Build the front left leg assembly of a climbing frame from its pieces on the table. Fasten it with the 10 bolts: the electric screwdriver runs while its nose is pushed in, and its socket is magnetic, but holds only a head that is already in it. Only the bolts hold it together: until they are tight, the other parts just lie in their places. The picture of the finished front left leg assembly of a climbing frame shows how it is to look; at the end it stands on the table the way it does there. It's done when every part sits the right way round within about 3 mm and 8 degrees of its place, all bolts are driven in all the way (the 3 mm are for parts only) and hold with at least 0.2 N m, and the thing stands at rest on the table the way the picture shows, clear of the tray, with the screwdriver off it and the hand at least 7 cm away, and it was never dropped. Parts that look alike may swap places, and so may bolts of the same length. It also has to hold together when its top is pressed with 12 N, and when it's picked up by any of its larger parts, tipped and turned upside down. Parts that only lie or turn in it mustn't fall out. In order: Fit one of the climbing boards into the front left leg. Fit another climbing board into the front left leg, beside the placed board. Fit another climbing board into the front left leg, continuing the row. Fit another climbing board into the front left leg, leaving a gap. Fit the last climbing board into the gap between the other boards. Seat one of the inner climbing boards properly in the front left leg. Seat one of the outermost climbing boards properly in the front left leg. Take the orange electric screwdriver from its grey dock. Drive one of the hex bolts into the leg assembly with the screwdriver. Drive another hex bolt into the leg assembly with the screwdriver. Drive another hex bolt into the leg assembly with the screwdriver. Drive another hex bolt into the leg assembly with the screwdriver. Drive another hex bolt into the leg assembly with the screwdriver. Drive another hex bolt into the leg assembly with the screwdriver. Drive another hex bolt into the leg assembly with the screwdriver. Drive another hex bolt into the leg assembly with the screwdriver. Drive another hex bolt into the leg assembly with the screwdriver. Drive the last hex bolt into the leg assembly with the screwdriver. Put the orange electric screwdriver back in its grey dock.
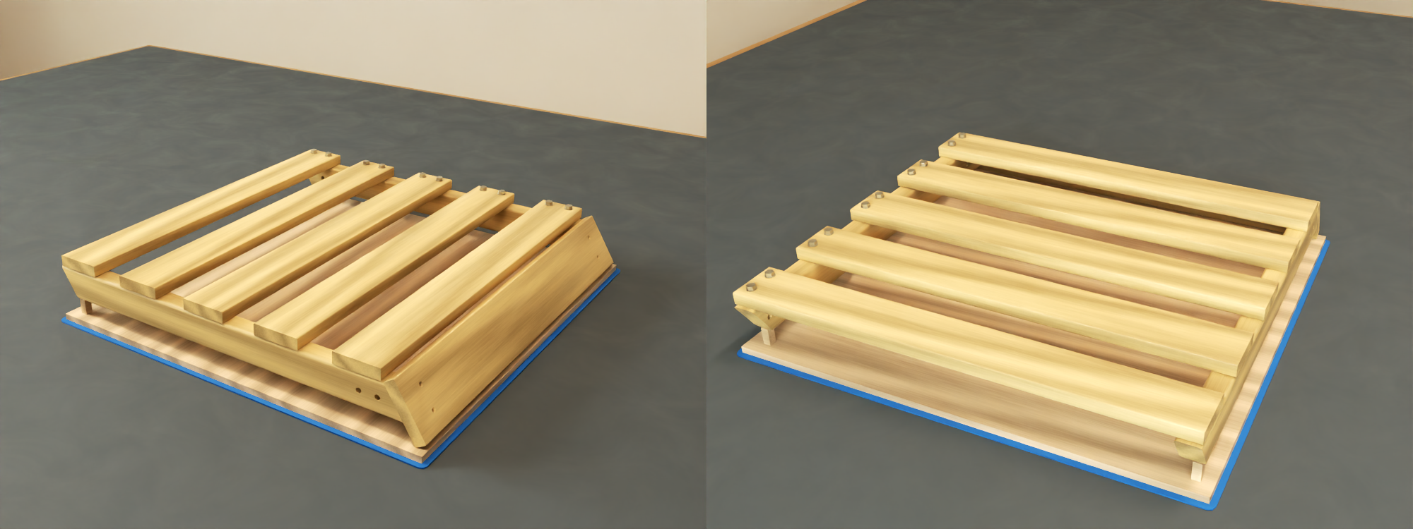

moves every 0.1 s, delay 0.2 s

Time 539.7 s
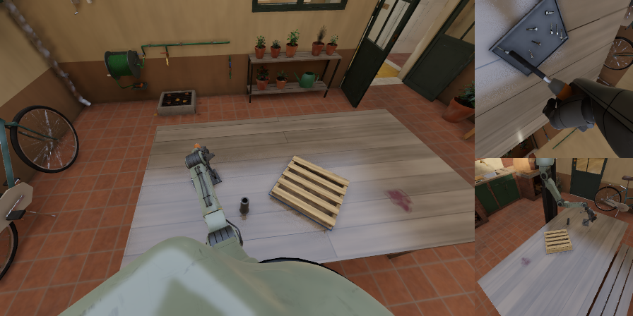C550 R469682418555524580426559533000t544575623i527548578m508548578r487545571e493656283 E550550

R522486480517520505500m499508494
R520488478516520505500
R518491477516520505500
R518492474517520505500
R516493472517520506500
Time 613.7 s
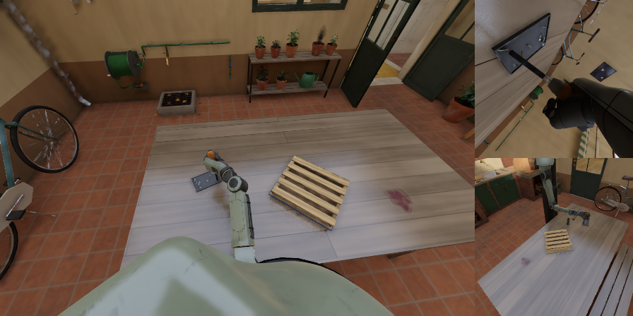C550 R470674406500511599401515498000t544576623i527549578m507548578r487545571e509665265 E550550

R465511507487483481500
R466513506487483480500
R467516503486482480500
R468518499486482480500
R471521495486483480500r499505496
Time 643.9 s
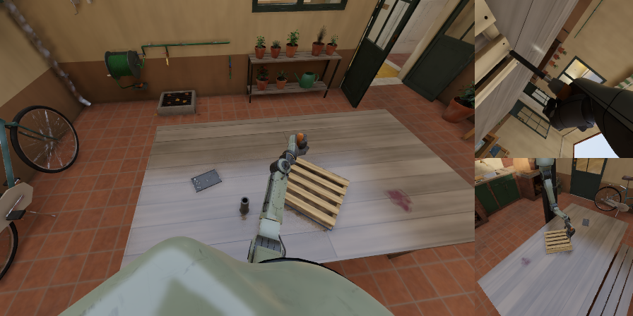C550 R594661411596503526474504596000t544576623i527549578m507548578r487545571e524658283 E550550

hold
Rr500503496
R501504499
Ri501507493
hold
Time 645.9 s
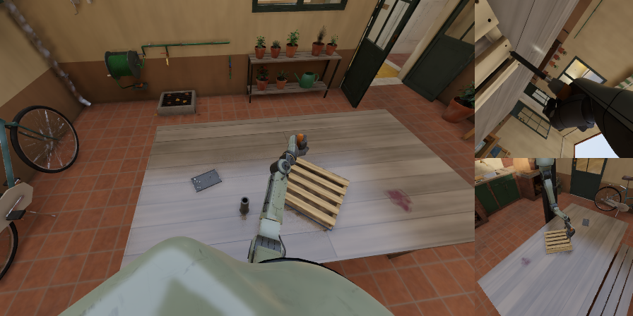C550 R595662411596504526473503596000t544576623i527549578m507548578r486545571e524658283 E550550

hold
hold
hold
Rm500508494
R500504500r500503496
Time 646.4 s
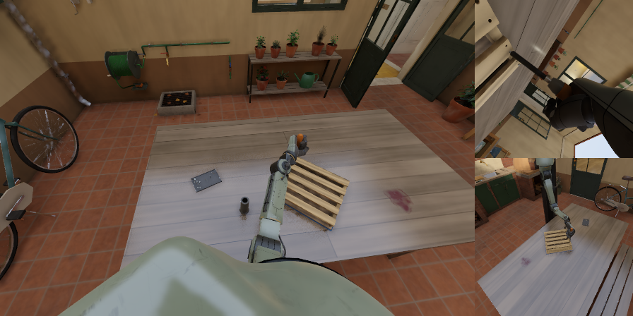C550 R594662411596504526473504596000t544576623i527549578m507548578r486545571e524658283 E550550

hold
hold
R500503499
hold
R500504499
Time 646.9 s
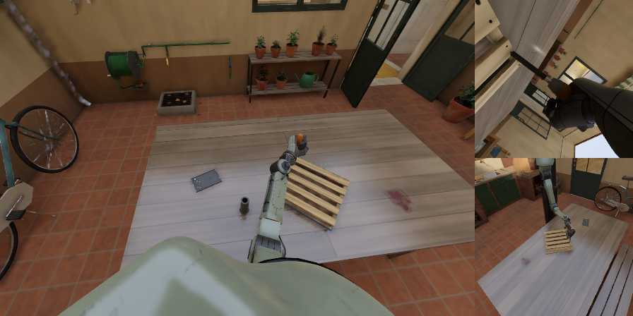C550 R594663411596504527473504596000t544576623i527549578m507548577r487545570e524658283 E550550

hold
Ri500507492
hold
hold
hold
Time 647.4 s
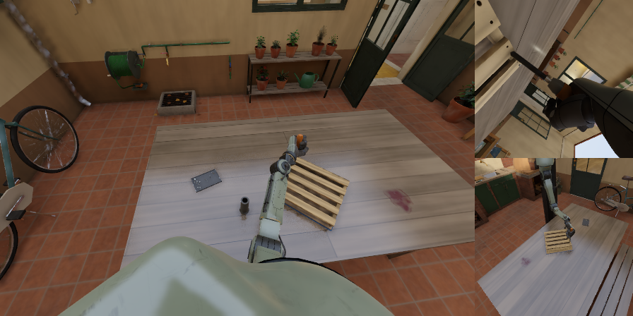C550 R594663411596504526473504596000t544576623i527549578m507548577r487545570e524658283 E550550

hold
R500504500
hold
Rr500504497
R500503499i501507493m500509495
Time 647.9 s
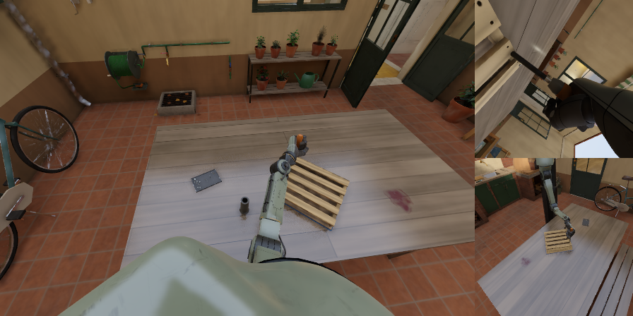C550 R594663411596504526473504596000t544576623i527549578m507548577r487545570e524658283 E550550

hold
hold
R500504500
hold
hold
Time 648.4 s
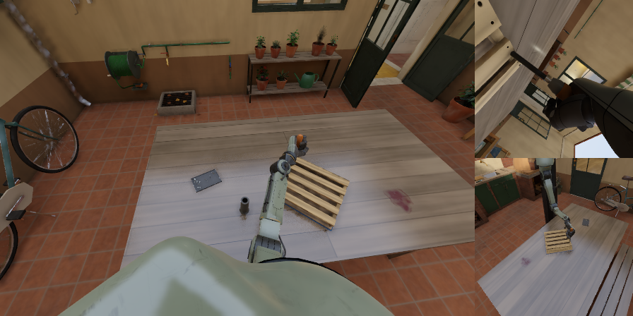C550 R594663411596504526473504596000t544576623i527549578m507548578r487545571e524658283 E550550

hold
hold
hold
Ri501507492m500508494r500503496
hold
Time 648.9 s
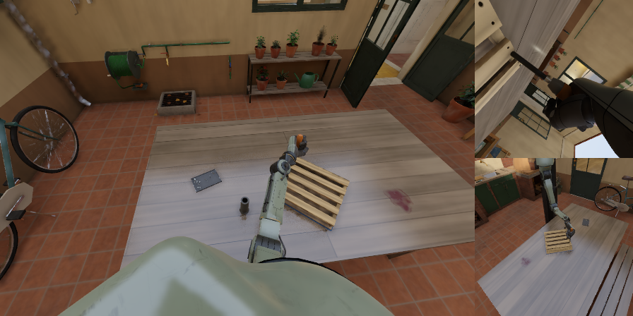C550 R594663411596504527473504596000t544576623i527549579m507548578r487546571e524658283 E550550

hold
hold
hold
hold
hold
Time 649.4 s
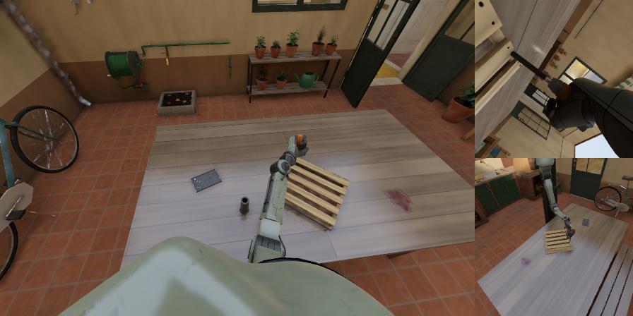C550 R594663411596504527473504596000t544576623i527549578m507548578r487545571e524658283 E550550

hold
hold
hold
Rm500508494
hold
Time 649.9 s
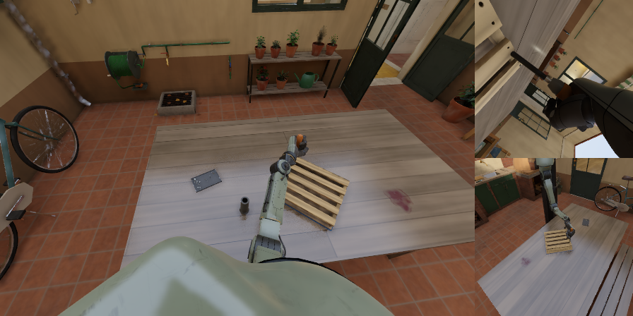C550 R594663411596504527473504596000t544576623i527549578m507548578r487545571e524658283 E550550

Rr500503496
hold
Ri502507492
hold
hold
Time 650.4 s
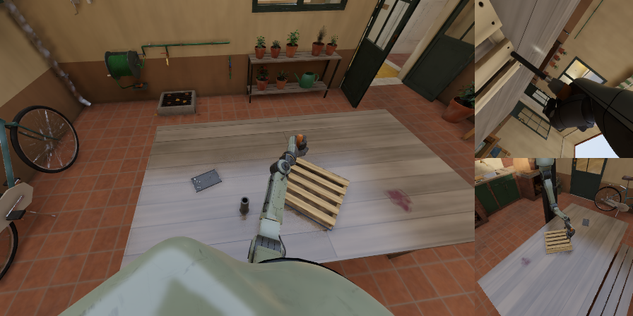C550 R594663411596504527473504596000t544576623i527549578m507548578r487545571e524658283 E550550

Ri501507492
hold
hold
hold
hold
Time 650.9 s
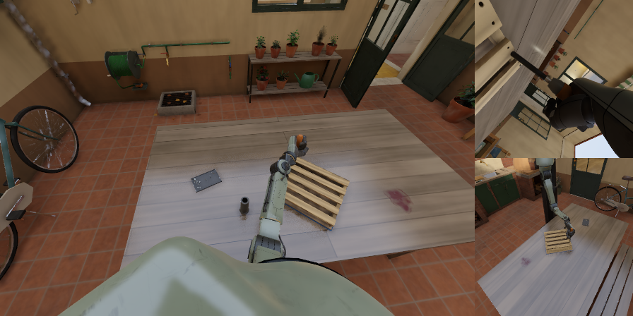C550 R594663411596504527473504596000t544576623i527549578m507548577r487545570e524658283 E550550

hold
Ri500507492
hold
hold
hold
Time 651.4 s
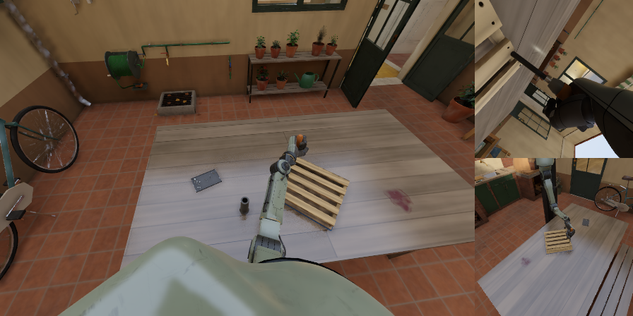C550 R594663411596504527473504596000t544576623i527549578m507548577r487545570e524658283 E550550

hold
hold
hold
hold
hold
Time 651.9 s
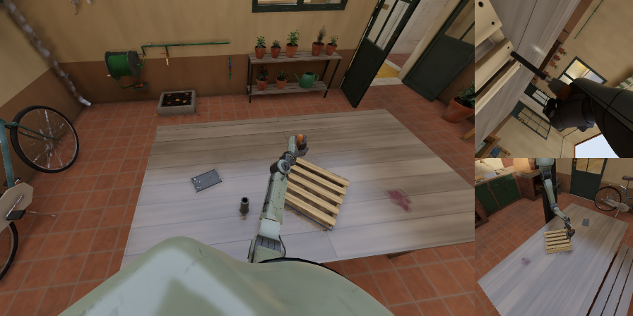C550 R594663411596504527473504596000t544576623i527549578m507548577r487545570e524658283 E550550

hold
Ri501507493m500509495r499503497
hold
hold
hold
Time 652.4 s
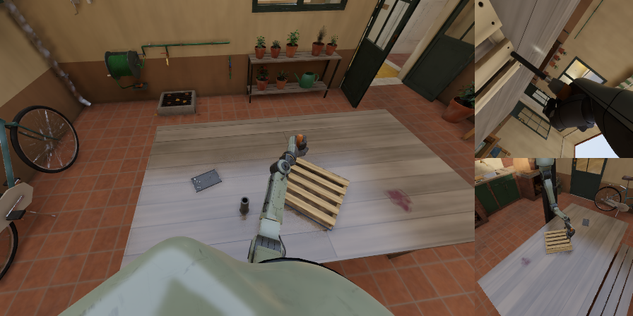C550 R594663411596504527473504596000t544576623i527549578m507548578r486545570e524658283 E550550

hold
hold
hold
hold
Rr500504497
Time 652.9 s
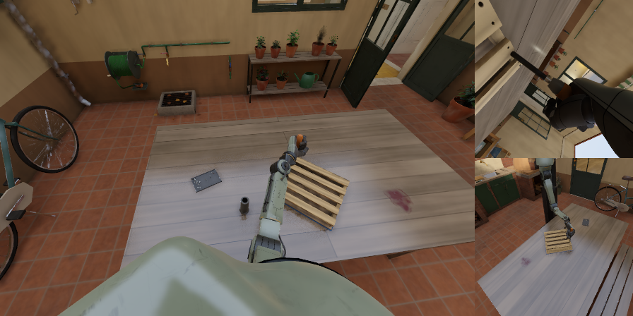C550 R594663411596504527473504596000t544576623i527549578m507548578r486545571e524658283 E550550

R499501499
R499498499
R498498500m500508494
R498498500i501507492
Rr500503496
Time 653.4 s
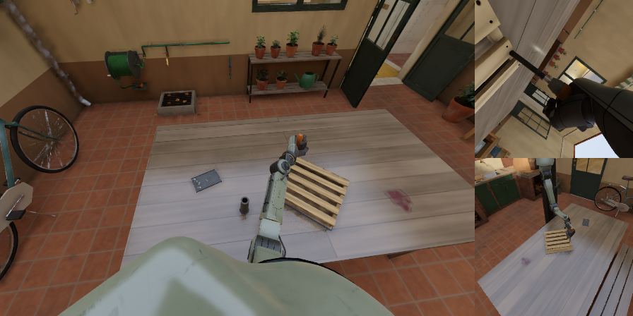C550 R594662411596503526473504596000t544576623i527549578m507548578r486545571e524658282 E550550

hold
R500501500
R501502501
R502504500
R502505500
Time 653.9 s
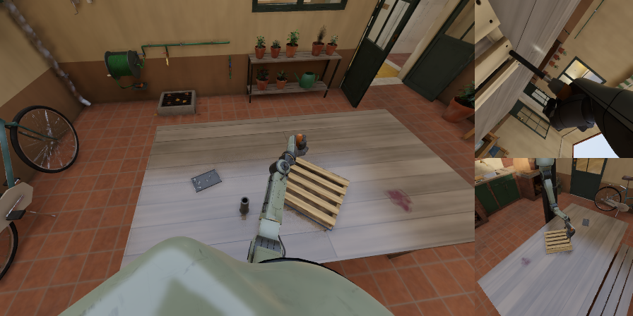C550 R594662411596502527473504596000t544576623i527549578m507548578r487545571e524658282 E550550

R501505500
hold
hold
hold
R500503499
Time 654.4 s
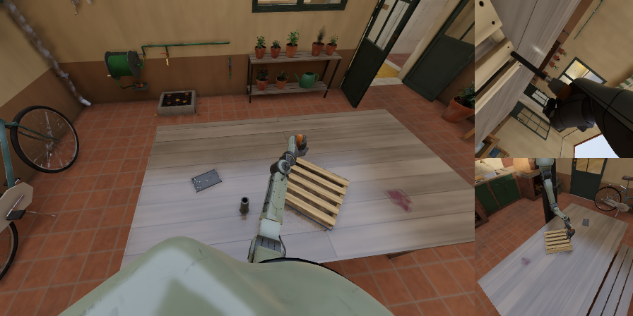C550 R594663411596504527473504596000t544576623i527549578m507548578r487545571e524658283 E550550

hold
hold
hold
hold
hold
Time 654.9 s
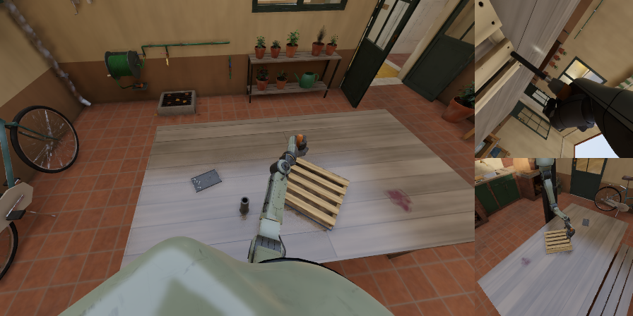C550 R594663411596504527473504596000t544576623i527549578m507548578r487545570e524658283 E550550

hold
hold
hold
hold
hold
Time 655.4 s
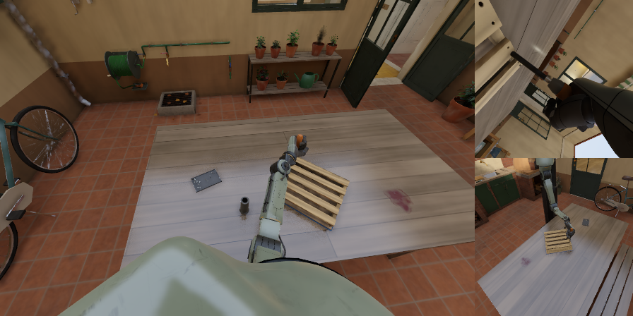C550 R594663411596504527473504596000t544576623i527549578m507548578r487545571e524658283 E550550

hold
hold
hold
hold
hold
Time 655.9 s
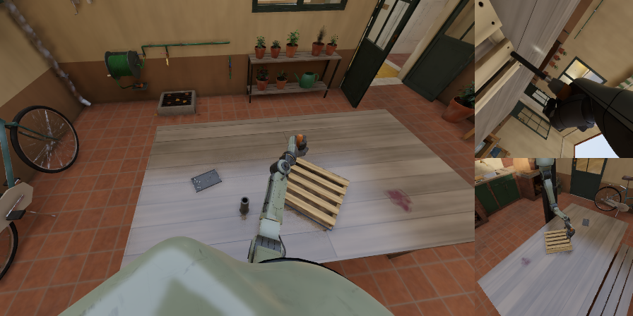C550 R594663411596504527473504596000t544576623i527549578m507548578r487545570e524658283 E550550

Rr500504497
hold
hold
hold
hold
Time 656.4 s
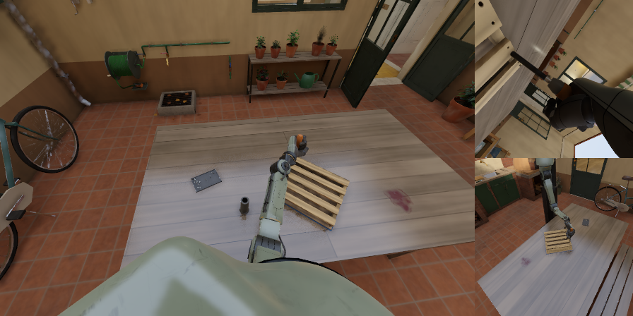C550 R594663411596504527473504596000t544576623i527549578m507548578r487545571e524658283 E550550

Rm500509495
hold
hold
hold
hold
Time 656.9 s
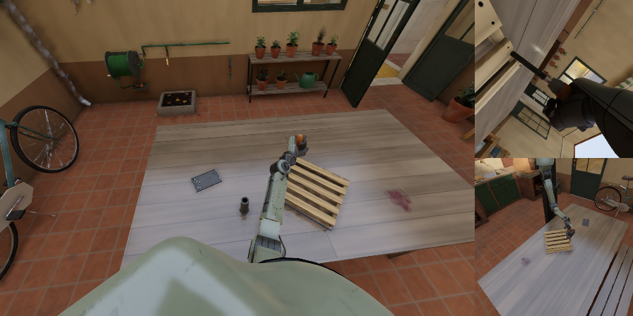C550 R594663411596504527473504596000t544576623i527549578m507548578r487545571e524658283 E550550

R500501499
R500500499
R499498499r500503496
R498496499m500508494
R498494500
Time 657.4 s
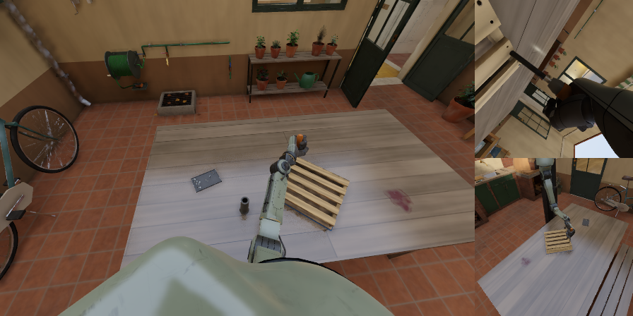C550 R594663411596504526473504596000t544576623i527549578m507548578r487545571e524658283 E550550

R498490500
R499488500
R499493499
R500497500
hold
